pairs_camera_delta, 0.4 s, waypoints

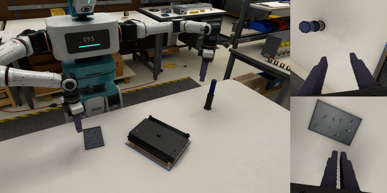R -313 153 941, -3 82 56, 54 49 -68, 7. L 314 -110 1096, -3 83 56, -21 54 -81, 52. Base. Camera 782, 2 -82 -57

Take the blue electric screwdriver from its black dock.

R: position x=+45 y=+24 z=+61 rotation rx=-0.3 ry=+5.9 rz=+3.9 grip=+2 | L: position x=+76 y=-24 z=+39 rotation rx=+0.2 ry=-8.2 rz=-6.4 | base forward=+0 left=+0 turn_left=+0.0
